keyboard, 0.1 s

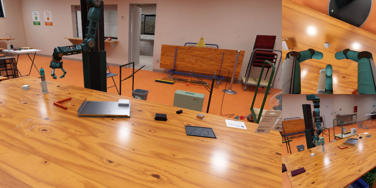R -702 415 1471, 0 100 0, 82 0 -58, 35, tips 0 -26 137, 22 13 136, -22 13 136. Base. Camera 494, 2 34 94, 100 -5 0

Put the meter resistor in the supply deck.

> f2
